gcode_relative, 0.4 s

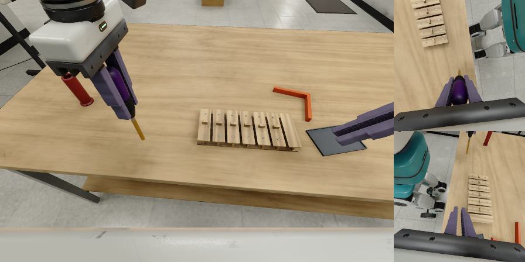R 321 -293 172, 6 56 -83, 99 -11 0, 11. L 378 146 195, 0 0 -100, -99 12 0, 31. Base. Camera 143 0 439, 58 0 -82, 0 -100 0

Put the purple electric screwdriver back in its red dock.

T1 G91 G1 X16.3 Y15.9 Z0.2 A0.1 B0.0 C3.0 S10.3
T2 G91 G1 X-9.4 Y18.4 Z0.2 A0.2 B0.0 C3.2 S0.0
M100 (base) 50.4 -3.9 -6.0
